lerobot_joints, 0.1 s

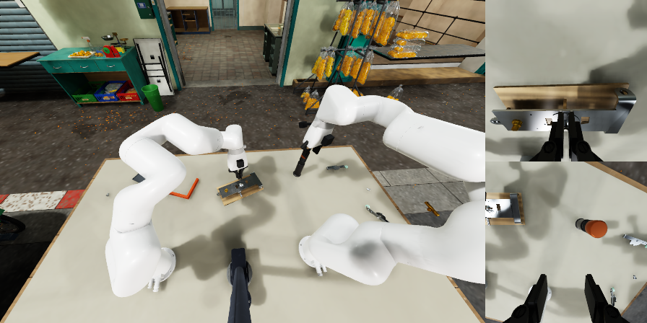R joints 34 -32 -29 132 -16 77 -10, 399 -350 289, 0 0 -100, 37 -93 0, 52. L joints 57 32 -23 101 27 64 39, 450 -26 76, -28 -6 -96, 31 -95 -3, 6. Camera -83 -6 805, 65 -5 -76, -8 -100 0
{"right_j1.pos": 33.6, "right_j2.pos": -32.2, "right_j3.pos": -29.4, "right_j4.pos": 132.3, "right_j5.pos": -15.6, "right_j6.pos": 76.8, "right_j7.pos": -9.8, "right_grip.pos": 58, "left_j1.pos": 56.8, "left_j2.pos": 31.9, "left_j3.pos": -22.7, "left_j4.pos": 100.7, "left_j5.pos": 27.0, "left_j6.pos": 64.1, "left_j7.pos": 39.4, "left_grip.pos": 7}

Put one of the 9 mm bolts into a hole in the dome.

{"right_j1.pos": 33.6, "right_j2.pos": -32.2, "right_j3.pos": -29.4, "right_j4.pos": 132.3, "right_j5.pos": -15.6, "right_j6.pos": 76.8, "right_j7.pos": -9.8, "right_grip.pos": 58, "left_j1.pos": 56.5, "left_j2.pos": 32.6, "left_j3.pos": -22.3, "left_j4.pos": 101.0, "left_j5.pos": 27.7, "left_j6.pos": 63.1, "left_j7.pos": 39.3, "left_grip.pos": 4}
